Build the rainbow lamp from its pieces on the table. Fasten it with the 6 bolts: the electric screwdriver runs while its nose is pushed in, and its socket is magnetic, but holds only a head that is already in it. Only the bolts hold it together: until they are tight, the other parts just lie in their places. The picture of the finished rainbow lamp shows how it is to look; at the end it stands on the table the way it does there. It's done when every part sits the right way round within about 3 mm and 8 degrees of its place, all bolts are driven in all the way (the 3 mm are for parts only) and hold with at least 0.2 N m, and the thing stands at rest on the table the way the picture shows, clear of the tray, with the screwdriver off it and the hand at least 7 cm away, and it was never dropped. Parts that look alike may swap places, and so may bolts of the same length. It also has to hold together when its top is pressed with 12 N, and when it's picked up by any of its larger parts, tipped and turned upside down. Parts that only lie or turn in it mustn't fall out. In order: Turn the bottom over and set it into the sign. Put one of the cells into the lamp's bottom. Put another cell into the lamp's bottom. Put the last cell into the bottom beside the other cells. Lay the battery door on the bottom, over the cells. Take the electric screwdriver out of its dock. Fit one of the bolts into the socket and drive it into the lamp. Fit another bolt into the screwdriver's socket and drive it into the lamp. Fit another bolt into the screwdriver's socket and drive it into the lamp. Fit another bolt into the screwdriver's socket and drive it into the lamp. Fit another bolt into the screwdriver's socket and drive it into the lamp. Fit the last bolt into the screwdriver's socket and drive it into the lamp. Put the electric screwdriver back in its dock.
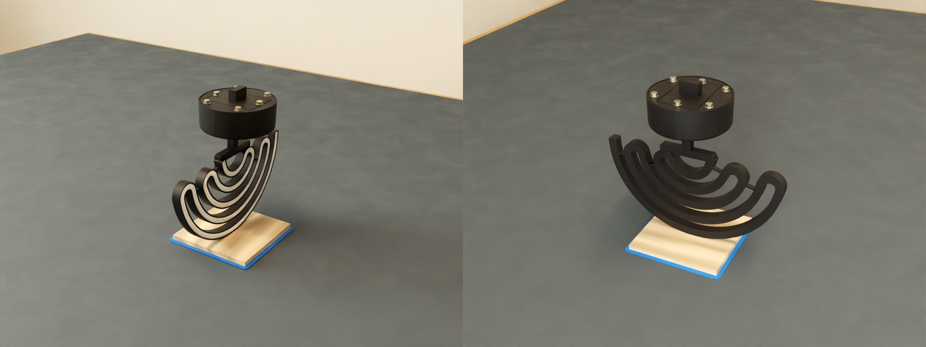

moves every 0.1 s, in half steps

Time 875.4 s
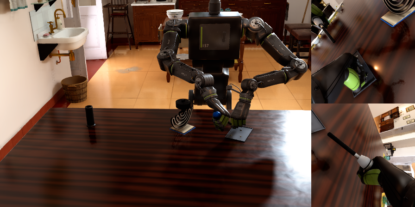C523 R557674570470587460588509454000t535563603i520537569m506535569r491531565l478530563e509620662 L593704633506600507564491577000t517459605i519447607m506456566r490458559l479459554e676643678

L498498496499536502500
L499498494500536503500
L501498496500534503500
Rm500509487 L499496494498534503500
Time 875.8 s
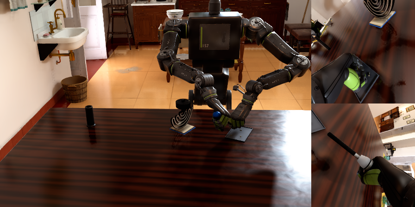C523 R557674570470587460588509454000t535563603i520537569m506535569r491531565l478530563e509621662 L593704632506600505582492557000t517459605i519447607m506456566r490458559l479459554e677638675

L498496496498536503500
L499498494498536503500
L499498494499536502500
L498498496499536502500
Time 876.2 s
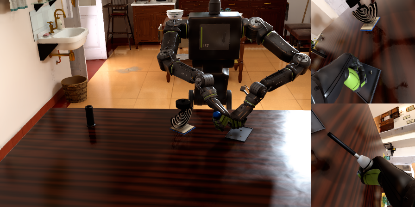C523 R557674570470587460588509454000t535563603i520537569m506535569r491531565l478530563e509620662 L593704630505600502595495532000t517459605i519447607m506456566r490458559l479459554e677635672

Rm499509487 L498498496498536503500
L498498496498536503500
Rr499511490 L501498496499538502500
L501498496499538502500
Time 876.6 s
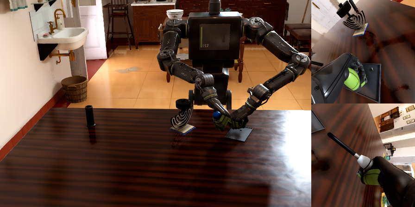C523 R557674570470587460588509454000t535563603i520537569m505535569r491531565l478530563e509620662 L593704628503600500600497504000t517459605i519447607m506456566r490458559l479459554e674634670

L499498494498536503500
L499496494498536503500
L499496494499536502500
L498498496499536502500e470498479
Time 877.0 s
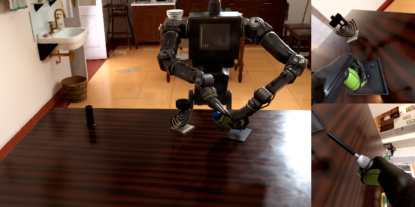C523 R557674570470587460588509454000t535563603i520537569m505535569r491531565l478530563e509620662 L593704627501600499597499477000t517459605i519447607m506456566r490458559l479459554e670635667

Rr499511491 L498498496498536503500
Rm500509487 L499498494498536503500
L499498494499532502500
L500500497500526500500
